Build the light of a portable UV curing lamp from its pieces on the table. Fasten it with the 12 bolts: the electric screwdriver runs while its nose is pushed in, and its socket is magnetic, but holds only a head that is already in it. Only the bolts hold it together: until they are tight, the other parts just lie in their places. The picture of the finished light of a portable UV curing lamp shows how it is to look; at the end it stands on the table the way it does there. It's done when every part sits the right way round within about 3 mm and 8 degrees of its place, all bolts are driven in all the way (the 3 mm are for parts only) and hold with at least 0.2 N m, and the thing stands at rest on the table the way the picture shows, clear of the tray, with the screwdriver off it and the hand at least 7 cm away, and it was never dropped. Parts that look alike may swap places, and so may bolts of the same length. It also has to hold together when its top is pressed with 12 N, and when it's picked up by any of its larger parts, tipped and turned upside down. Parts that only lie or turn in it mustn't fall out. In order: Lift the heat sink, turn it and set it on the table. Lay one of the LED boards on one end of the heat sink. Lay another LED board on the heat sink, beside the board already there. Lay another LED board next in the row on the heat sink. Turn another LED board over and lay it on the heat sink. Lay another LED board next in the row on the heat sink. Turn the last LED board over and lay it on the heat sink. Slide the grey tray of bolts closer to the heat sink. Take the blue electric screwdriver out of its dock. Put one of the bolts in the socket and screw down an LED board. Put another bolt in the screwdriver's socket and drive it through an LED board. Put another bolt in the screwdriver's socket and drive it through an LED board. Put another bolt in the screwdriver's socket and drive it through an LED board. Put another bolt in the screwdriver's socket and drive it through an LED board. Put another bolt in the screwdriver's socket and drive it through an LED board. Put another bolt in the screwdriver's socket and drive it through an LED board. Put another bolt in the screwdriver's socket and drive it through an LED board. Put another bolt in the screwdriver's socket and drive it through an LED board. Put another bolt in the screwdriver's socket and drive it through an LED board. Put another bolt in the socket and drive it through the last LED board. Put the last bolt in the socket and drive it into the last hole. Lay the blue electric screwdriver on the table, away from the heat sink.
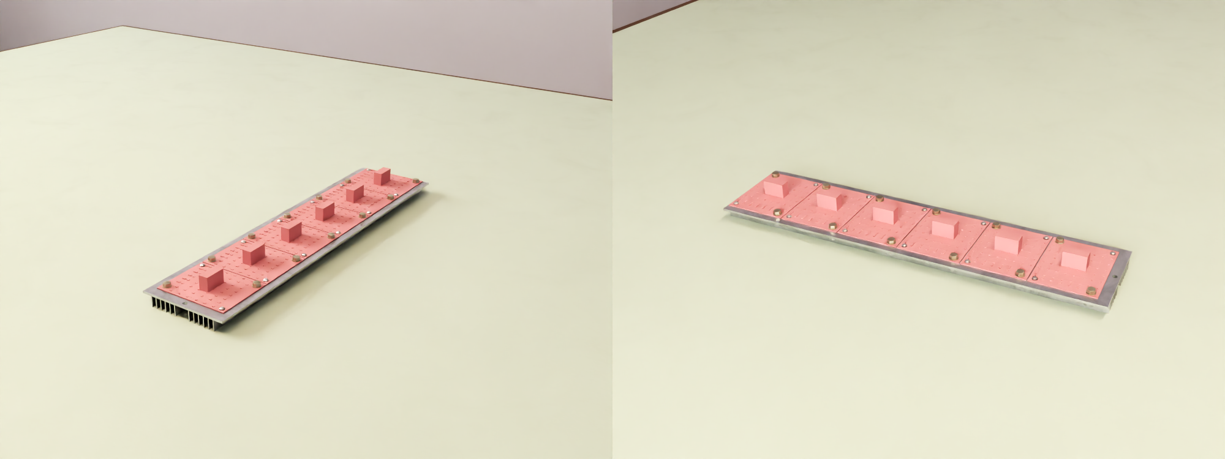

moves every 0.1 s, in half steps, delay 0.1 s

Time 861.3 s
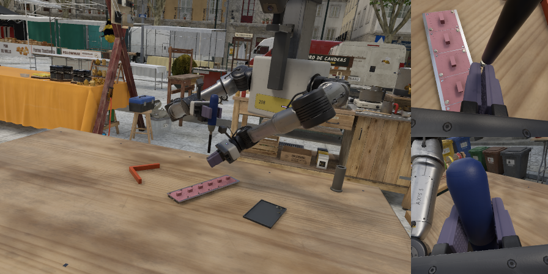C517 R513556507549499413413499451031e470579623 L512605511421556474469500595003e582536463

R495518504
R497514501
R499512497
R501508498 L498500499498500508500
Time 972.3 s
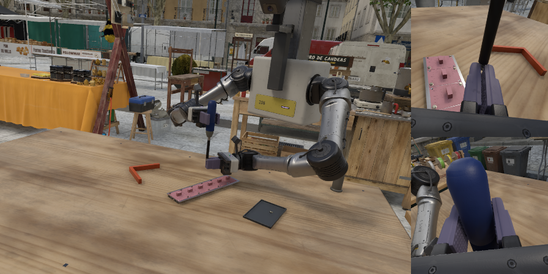C517 R512561505548498413413500451031e473585622 L510606509405502468468501595003e603577466

hold
hold
hold
hold
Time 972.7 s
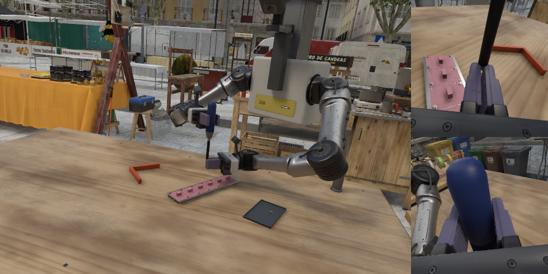C517 R512562505549498413413500451031e474585623 L510606509405502468468501595003e603577466

hold
R500498500 L500500500500500500500
hold
R500502500
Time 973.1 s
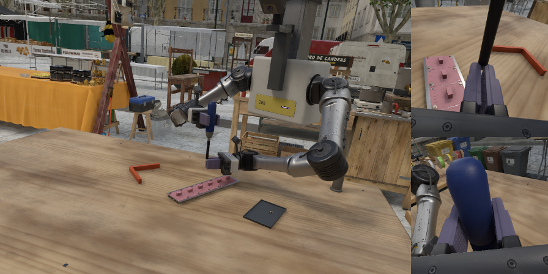C517 R512561505549498413413500451031e473585622 L510606509405502468468501595003e603577466

L501500498
hold
L500498500
hold
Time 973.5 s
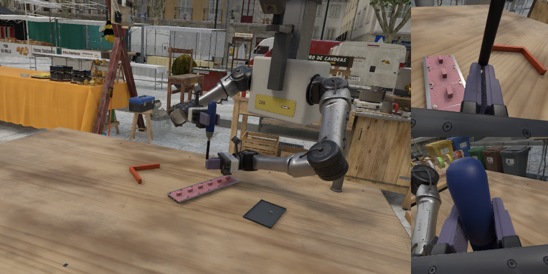C517 R512561505548498413413500452031e473585623 L510606509405502469469501595003e603577466

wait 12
L500498500500500500514
L500498500500500500511
hold
hold
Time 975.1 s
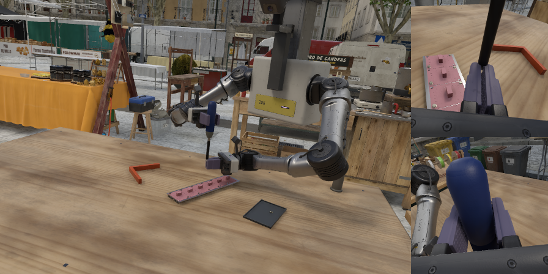C517 R512562505548498413413500452031e473585623 L510606509405503469469501595004e603577466

hold
hold
hold
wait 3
L504500500501500498500
